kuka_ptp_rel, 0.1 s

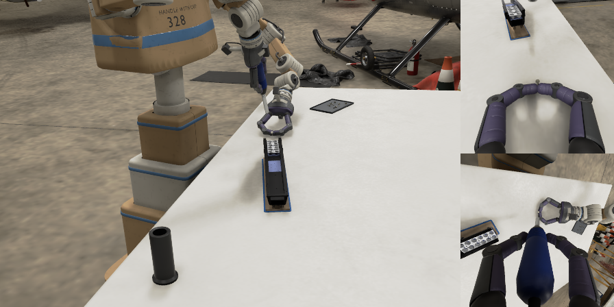R joints 102 31 -103 95 -57 24 62, 406 -108 203, -9 48 -88, -15 86 48, 26, tips 0 -22 146, 0 20 146. L joints 39 26 -71 78 -30 7 122, 385 -1 8, 15 -85 -50, -99 -17 0, 0, tips 0 7 129, 0 -5 130. Torso joints 499. Base. Camera 1042 -1380 558, -47 80 -37, 87 49 -6

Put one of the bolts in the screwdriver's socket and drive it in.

R: PTP_REL {A1 -1.90, A2 -1.26, A3 -0.18, A4 -0.34, A5 1.04, A6 -1.90, A7 0.17}
R: GRIP(11.2)
L: GRIP(0.1)
